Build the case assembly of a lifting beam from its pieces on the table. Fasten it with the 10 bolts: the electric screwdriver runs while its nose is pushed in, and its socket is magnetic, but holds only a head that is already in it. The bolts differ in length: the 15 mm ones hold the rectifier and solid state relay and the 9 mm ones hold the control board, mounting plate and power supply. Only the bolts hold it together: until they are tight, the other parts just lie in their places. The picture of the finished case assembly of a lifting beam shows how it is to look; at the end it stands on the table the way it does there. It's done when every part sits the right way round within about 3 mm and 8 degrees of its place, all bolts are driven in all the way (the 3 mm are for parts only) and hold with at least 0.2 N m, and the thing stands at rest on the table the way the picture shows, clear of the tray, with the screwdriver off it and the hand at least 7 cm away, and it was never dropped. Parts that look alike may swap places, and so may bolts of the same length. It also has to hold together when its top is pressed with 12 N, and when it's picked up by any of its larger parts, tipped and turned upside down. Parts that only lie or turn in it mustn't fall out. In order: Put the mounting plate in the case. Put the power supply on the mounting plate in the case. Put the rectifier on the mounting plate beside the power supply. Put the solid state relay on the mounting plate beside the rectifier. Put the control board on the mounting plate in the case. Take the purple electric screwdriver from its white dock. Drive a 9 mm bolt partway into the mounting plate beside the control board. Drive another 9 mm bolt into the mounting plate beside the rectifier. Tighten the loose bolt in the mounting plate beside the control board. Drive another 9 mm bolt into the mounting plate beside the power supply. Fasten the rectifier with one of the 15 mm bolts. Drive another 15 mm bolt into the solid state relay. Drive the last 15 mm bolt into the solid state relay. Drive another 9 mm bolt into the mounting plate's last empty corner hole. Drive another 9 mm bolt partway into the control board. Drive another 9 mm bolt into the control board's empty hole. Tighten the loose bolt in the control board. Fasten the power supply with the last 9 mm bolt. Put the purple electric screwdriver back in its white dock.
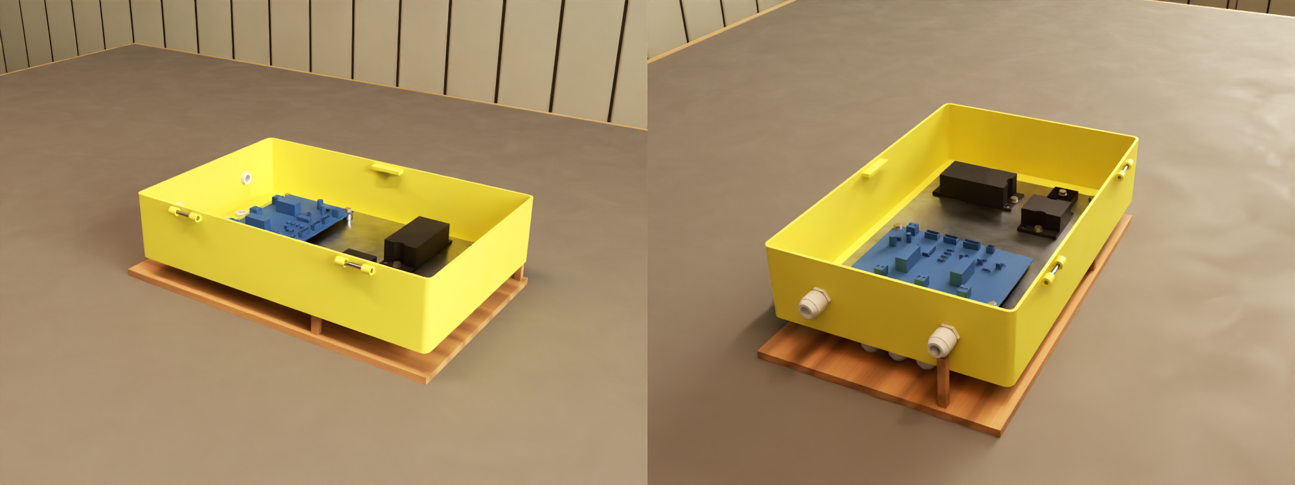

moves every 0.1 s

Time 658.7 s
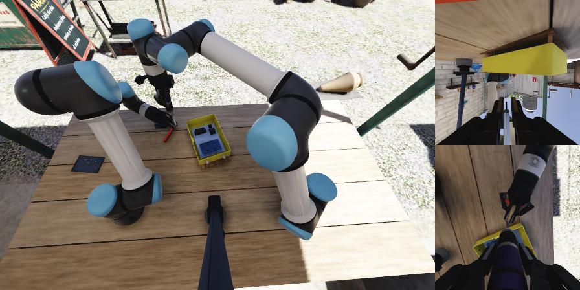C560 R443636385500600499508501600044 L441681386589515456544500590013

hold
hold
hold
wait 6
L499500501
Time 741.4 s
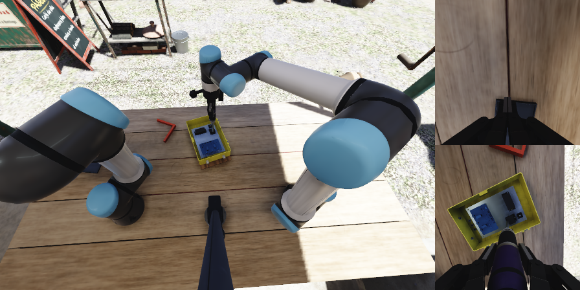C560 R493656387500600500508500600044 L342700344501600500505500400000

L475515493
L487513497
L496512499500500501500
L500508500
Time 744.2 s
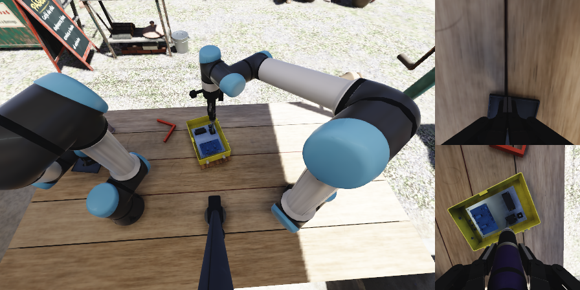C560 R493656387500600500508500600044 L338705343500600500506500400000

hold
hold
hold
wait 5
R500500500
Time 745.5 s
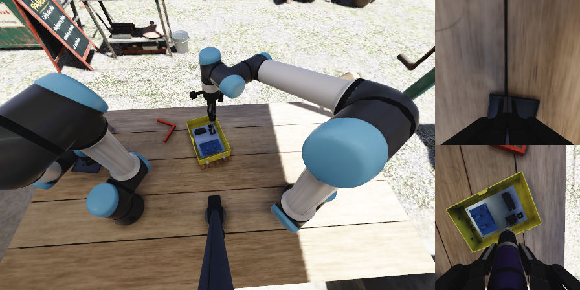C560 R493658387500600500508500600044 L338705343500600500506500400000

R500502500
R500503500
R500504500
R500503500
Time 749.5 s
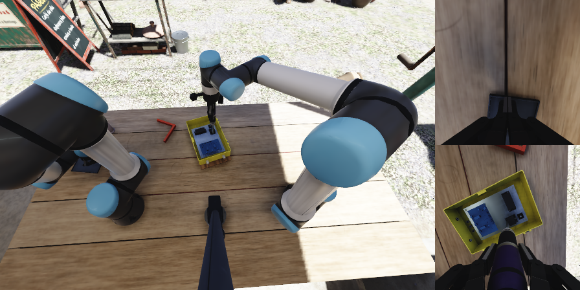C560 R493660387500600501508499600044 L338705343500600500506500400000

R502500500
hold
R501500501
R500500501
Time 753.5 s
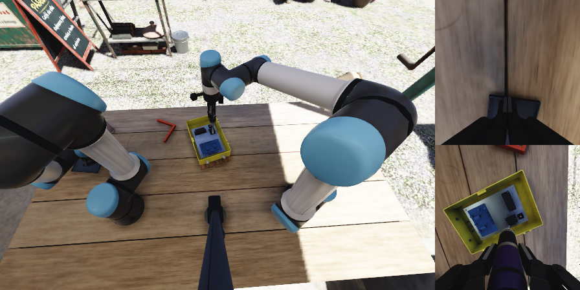C560 R493661387500600500508500600044 L338706343500600500506500400000

R501506500 L499504499
L500503500
R500504500 L499501501
L497500500
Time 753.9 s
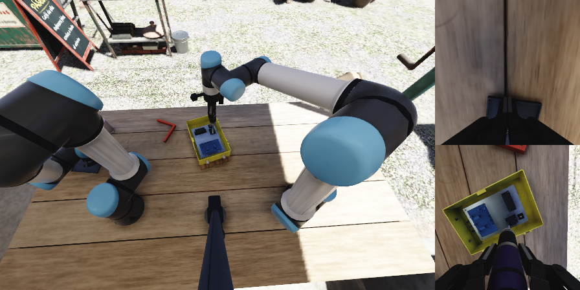C560 R493661387500600500508500600044 L337708343500600500506500400000

L495499499
L494500500
R501504500 L494500500
L494500500
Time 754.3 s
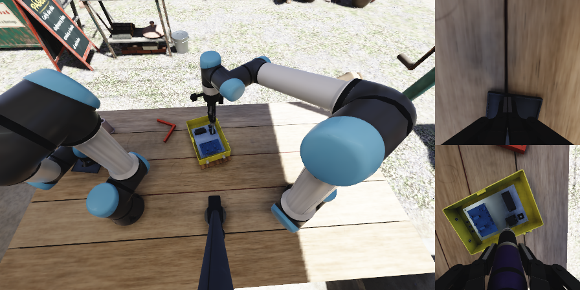C560 R493661387500600500508500600044 L335708343500600500506500400000

R500504500 L494500499
R500504500 L494500499
L495499500
L498495500
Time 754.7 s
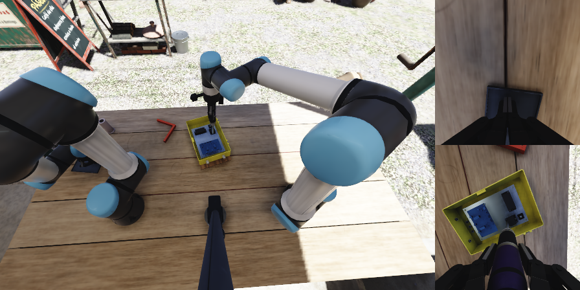C560 R493662387500600500508500600044 L332707343500600500506500400000

R500504500 L502491500
L503488500
L503489500
R501504500
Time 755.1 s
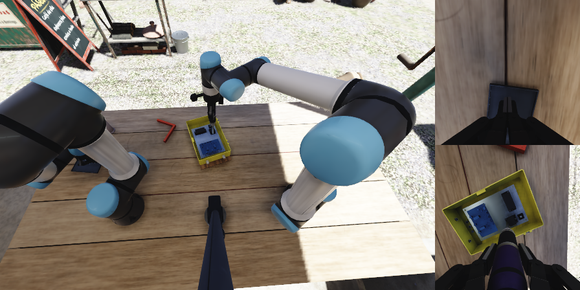C560 R493662387500600500508500600044 L333703343500600501506501400000

hold
L500500500
R500504500
hold
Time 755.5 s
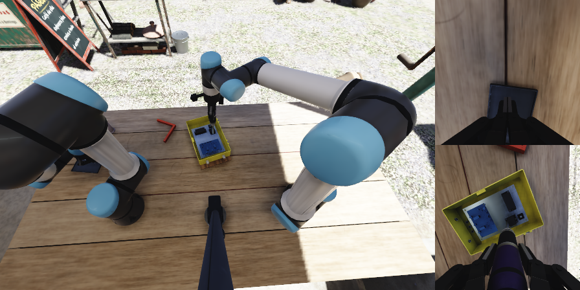C560 R493662387500600500508500600044 L333703343500600500506500400000

R500504500
hold
hold
R500504500
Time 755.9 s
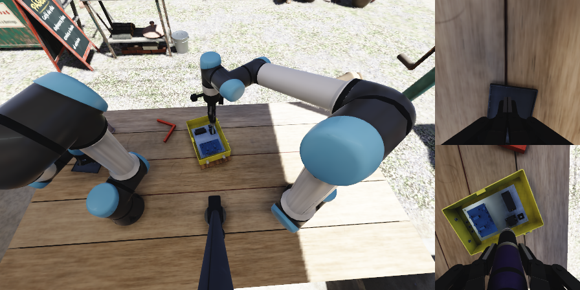C560 R493662387500600500508500600044 L333703343500600500506500400000

hold
hold
R501504500
hold
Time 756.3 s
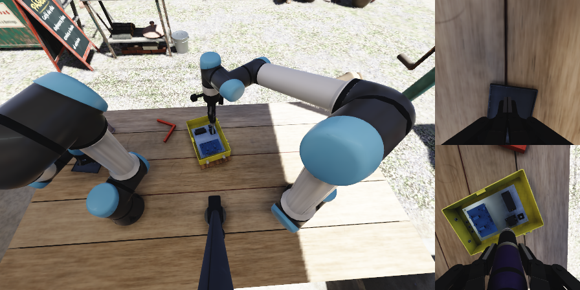C560 R493662387500600500508500600044 L333703343500600500506500400000

hold
R500504500
hold
hold
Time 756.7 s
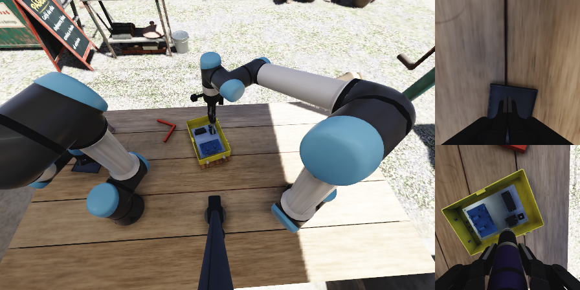C560 R493662387500600500508500600044 L333703343500600500506500400000

hold
R501504500
hold
R500504500
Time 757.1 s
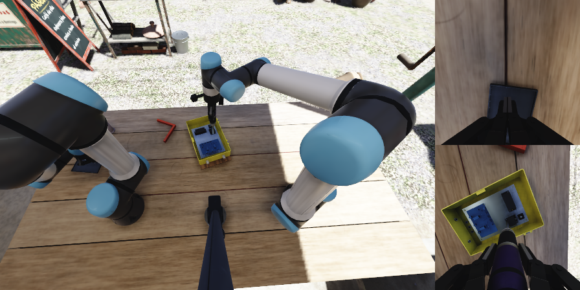C560 R493662387499600500508500600044 L333703343500600500506500400000

R500504500
hold
hold
hold
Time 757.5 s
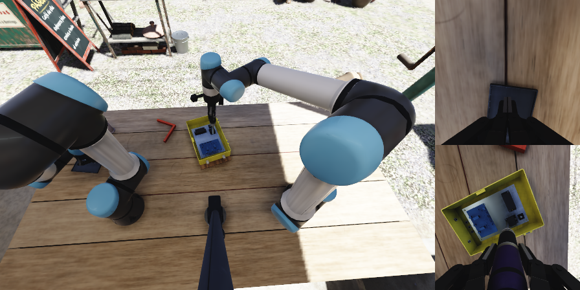C560 R493663387500600500508500600044 L333703343500600500506500400000

hold
R500504500
hold
hold
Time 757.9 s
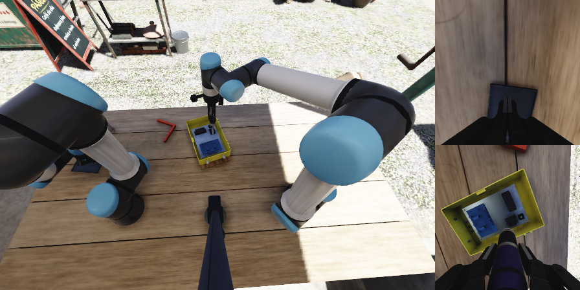C560 R493663387500600500508500600044 L333703343500600500506500400000

hold
hold
hold
hold
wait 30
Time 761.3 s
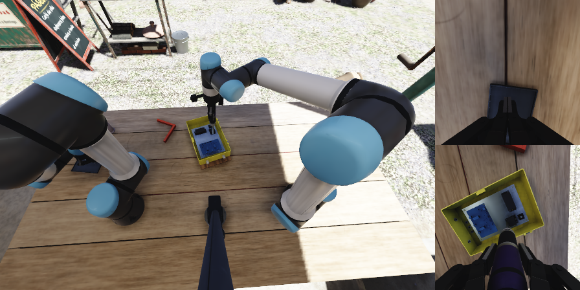C560 R493663387500600500508500600044 L333703343500600500506500400000

R501503500 L500500500500501501514
R501498500 L499497500500505501510
R500491500 L498495500500508500500
R500484500 L498497499500506500500
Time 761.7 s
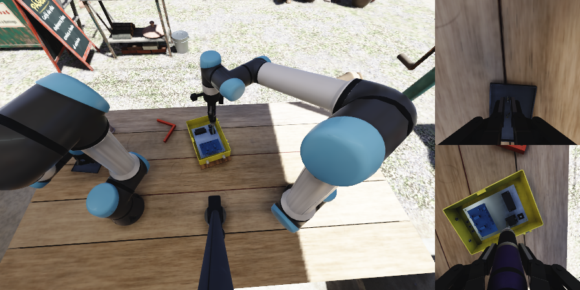C560 R493660387500600500508500600044 L333701343500600501499500400010

R500477500 L498500499500503500500
R500474500 L499506500
R500476500 L500509500
R500480500 L500507500
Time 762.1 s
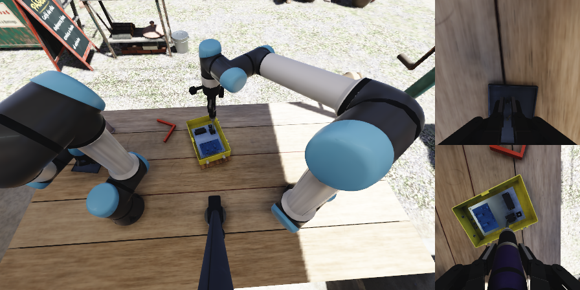C560 R493650387500600500508500600044 L332704342500600500497500400010

R500485500 L500502500
R500491500
hold
hold
hold
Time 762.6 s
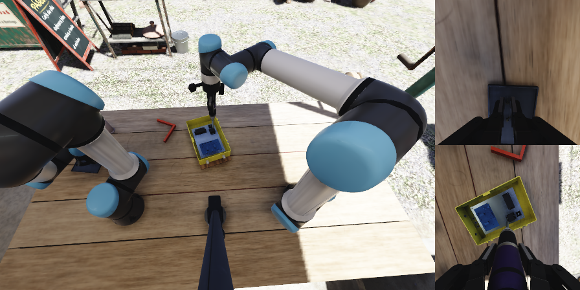C560 R493647387500600500508500600044 L332704342500600501497501400010

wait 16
L500501500
L500504500
L500507500
L500508500
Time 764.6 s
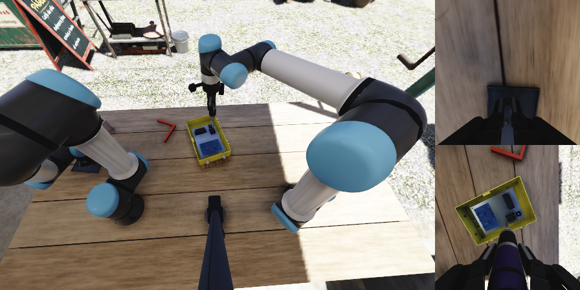C560 R493647387500600500508500600044 L332706342500600500497500400010

L500507500
L500505500
L500504500
L500503500
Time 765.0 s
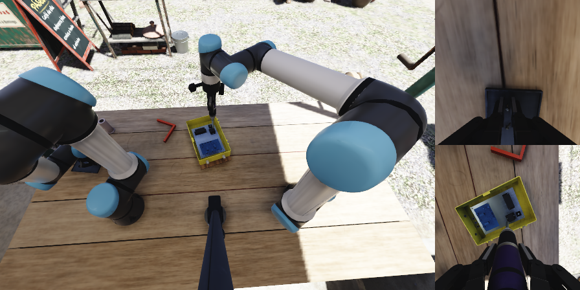C560 R493647387500600500508500600044 L332708342500600500497500400010

L500502500
L500501500
L500501500
hold
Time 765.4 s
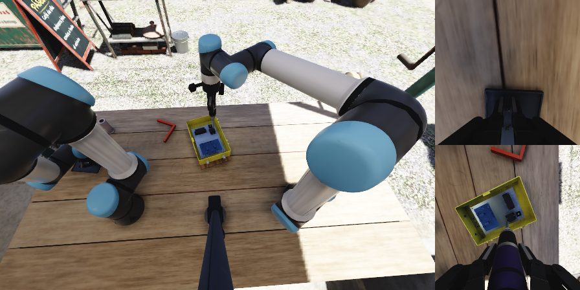C560 R493647387500600500508500600044 L332709342500600500497500400010

hold
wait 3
L500501500500500500490
L500501500500500499500
L499501500500500498500
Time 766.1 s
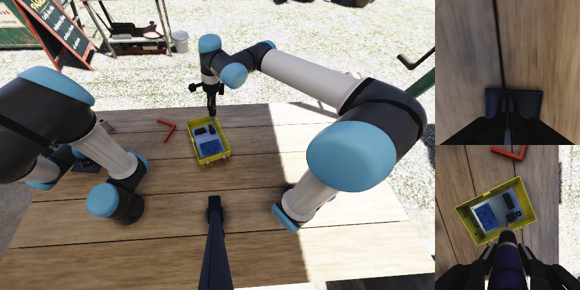C560 R493647387500600500508500600044 L332709342501600500497500400002

hold
L500501500
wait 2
L501498500
L501495500
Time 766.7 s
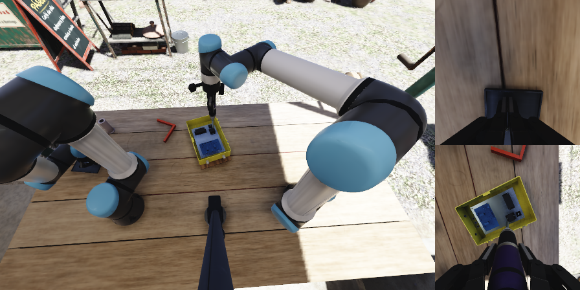C560 R493647387500600500508500600044 L332709342501600500497500400002

L500493501
L500493500
L500495500
hold
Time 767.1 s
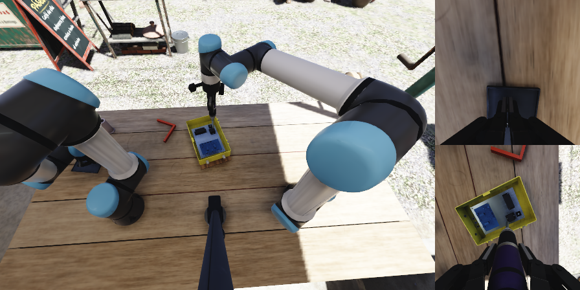C560 R493647387500600500508500600044 L332706342501600501497501400002

hold
hold
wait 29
R500497500 L500498500
R499492500 L501494500
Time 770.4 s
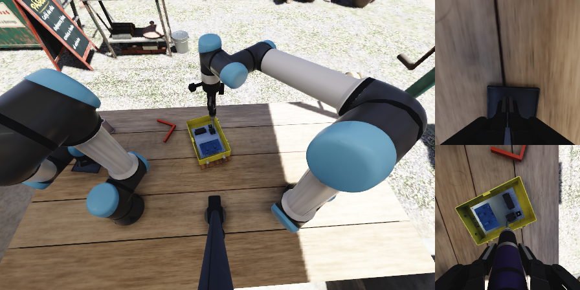C560 R493647387500600500508500600044 L333705342502600500497500400002

R497487499 L505491501
R492486495 L513490502500499499500
R485487490 L522491504500497497500
R475486483 L534492507499493493500
